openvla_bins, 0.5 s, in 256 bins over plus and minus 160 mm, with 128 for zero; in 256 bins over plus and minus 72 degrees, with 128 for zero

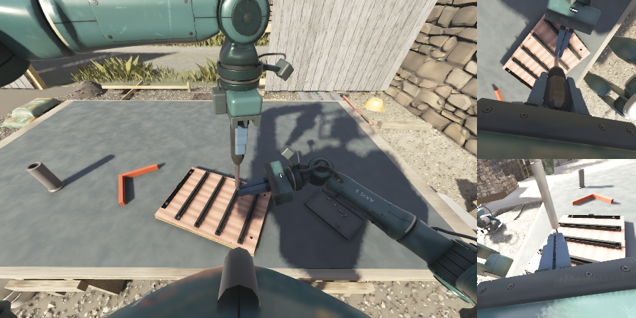R 11 85 481, -97 25 5, -14 -67 73, 2. L 0 -34 371, -1 72 69, 21 68 -71, 30. Base. Head 0 43. Camera 503, 0 -73 -68

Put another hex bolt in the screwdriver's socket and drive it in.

128 128 128 128 128 128 0 128 128 128 128 128 128 0 128 128 128 128 128
